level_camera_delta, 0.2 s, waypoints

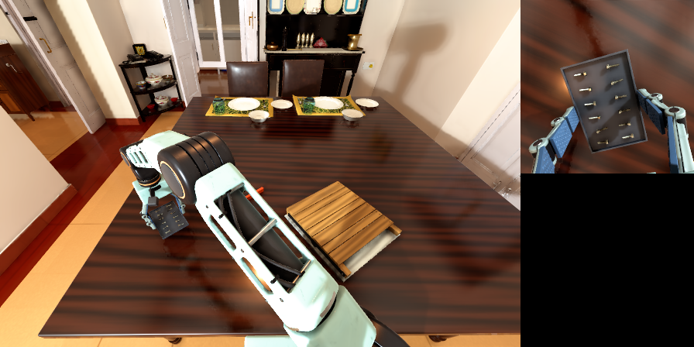R -342 613 462, 0 100 -1, -77 0 -64, 95. Base. Camera 689, 0 66 75, 100 0 0

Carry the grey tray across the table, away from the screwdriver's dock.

R501496499500500500491 B500495500
